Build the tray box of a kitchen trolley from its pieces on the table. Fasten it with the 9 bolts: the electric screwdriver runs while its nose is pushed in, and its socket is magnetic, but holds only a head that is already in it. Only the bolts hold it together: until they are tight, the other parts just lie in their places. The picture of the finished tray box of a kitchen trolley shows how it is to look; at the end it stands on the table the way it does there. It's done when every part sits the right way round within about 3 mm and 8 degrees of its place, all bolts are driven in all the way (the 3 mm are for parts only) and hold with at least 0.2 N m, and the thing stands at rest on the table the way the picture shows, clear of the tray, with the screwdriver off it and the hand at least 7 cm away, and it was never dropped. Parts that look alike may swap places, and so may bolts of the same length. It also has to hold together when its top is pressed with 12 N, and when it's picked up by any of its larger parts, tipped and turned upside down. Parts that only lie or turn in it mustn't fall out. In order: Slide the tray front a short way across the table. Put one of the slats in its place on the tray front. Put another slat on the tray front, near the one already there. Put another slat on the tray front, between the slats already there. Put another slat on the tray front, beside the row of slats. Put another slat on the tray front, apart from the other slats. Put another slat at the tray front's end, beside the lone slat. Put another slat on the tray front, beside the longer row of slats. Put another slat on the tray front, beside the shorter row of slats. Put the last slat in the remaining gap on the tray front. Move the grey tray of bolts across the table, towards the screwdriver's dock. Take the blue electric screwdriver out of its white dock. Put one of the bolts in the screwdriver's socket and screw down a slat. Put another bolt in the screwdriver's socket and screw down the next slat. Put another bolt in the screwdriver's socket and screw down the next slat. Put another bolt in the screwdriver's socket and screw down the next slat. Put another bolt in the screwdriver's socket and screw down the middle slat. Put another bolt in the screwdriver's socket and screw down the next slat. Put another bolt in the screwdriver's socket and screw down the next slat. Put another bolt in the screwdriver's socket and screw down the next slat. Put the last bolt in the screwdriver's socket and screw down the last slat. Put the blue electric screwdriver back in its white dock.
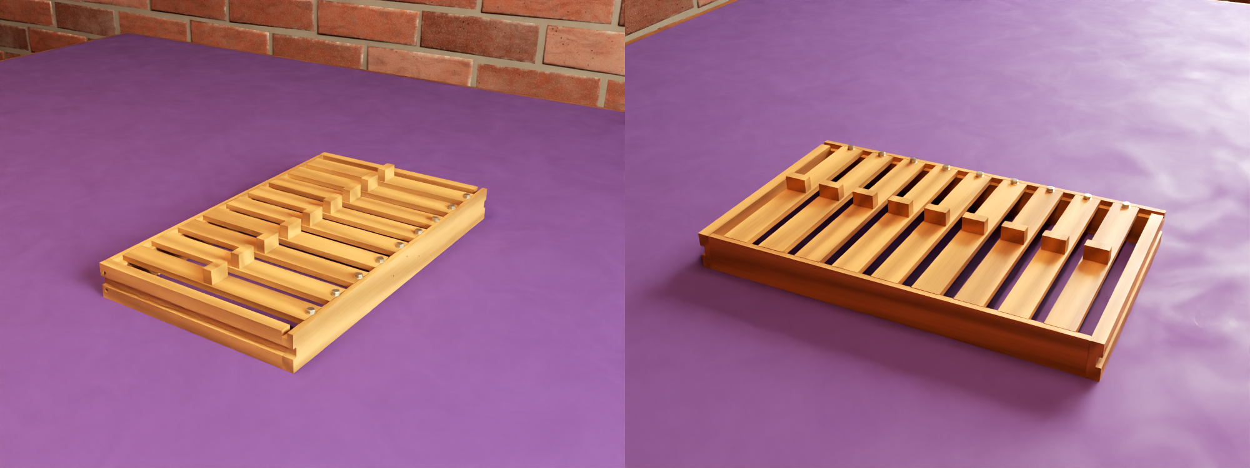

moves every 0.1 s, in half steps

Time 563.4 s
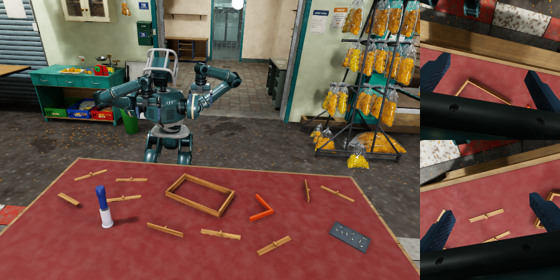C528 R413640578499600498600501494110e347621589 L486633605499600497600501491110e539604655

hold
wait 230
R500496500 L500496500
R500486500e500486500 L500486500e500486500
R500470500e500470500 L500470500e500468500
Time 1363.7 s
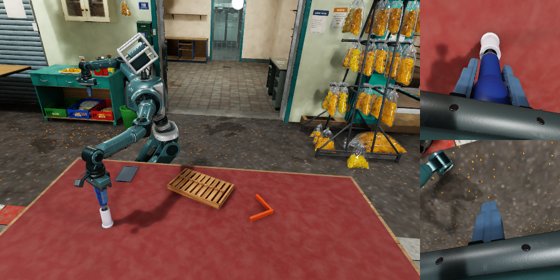C528 R280648695501600503400501504000e319604757 L393685451502600501421501561035e420632519

L500508500
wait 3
L500498500
hold
hold
L500500500
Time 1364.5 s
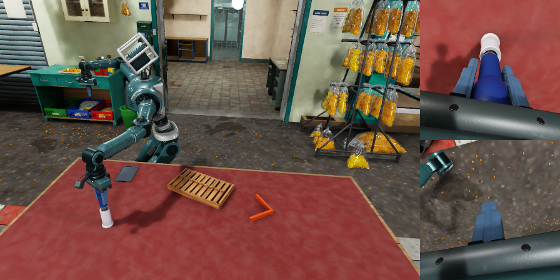C528 R280648695501600503400501504000e319604757 L393686451502600501421501561035e420632519

L498502499
L498504499
L499504502
L502504501
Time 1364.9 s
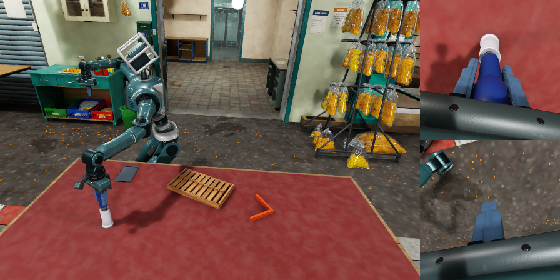C528 R280648695501600503400501504000e319604757 L393687451502600501421501561035e420632519

L503504499
L500504500
L500504500
L500504500
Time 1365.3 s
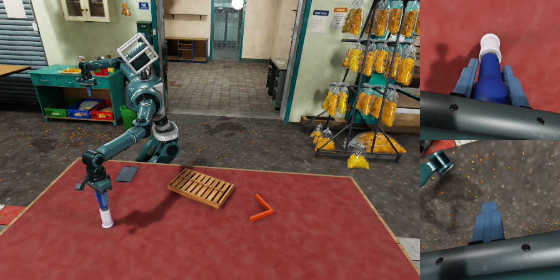C528 R280648695501600503400501504000e319604757 L393688451502600501421501561035e420633519

L500506500
L501506498
L502506497
L501498498
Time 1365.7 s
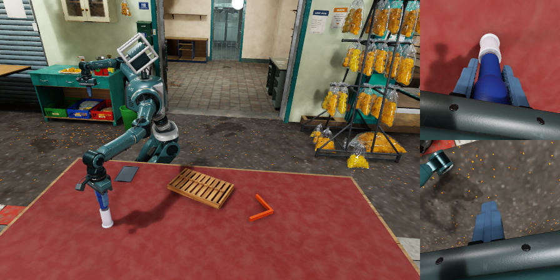C528 R280648695501600503400501504000e319604757 L393689451502600501421500561035e420633519

hold
hold
hold
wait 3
L502500497500500500527
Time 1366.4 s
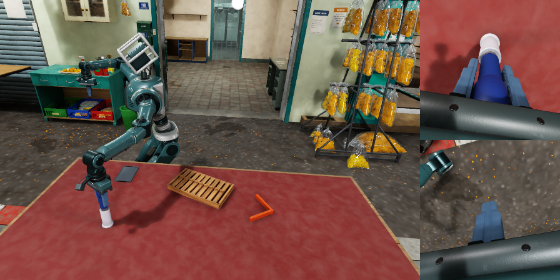C528 R280648695501600503400501504000e319604757 L393689451502600502421500561035e420633519

hold
hold
hold
L500500500
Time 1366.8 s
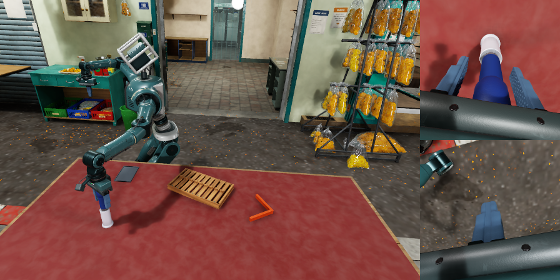C528 R280648695501600503400501504000e319604757 L394689451502600502421500561062e419633519

hold
L500498500
L500490500
L499478502
L499462502
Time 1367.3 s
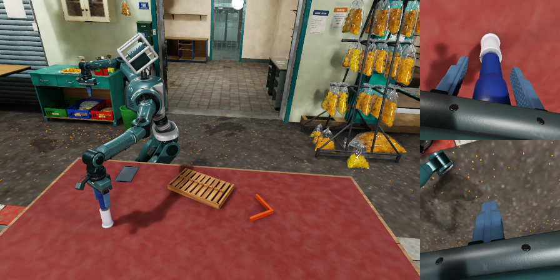C528 R280648695501600503400501504000e319604757 L393686451502600502421500561062e420632519

L500450500
L500440500
L500438500
L501436498
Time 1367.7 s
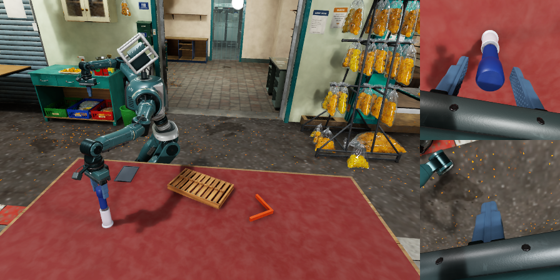C528 R280648695501600503400501504000e319604757 L393674451501600501421500561062e418630519

L502438501497500501500
L502442508494500501500
L503452517487500501500
L504470527480500501500
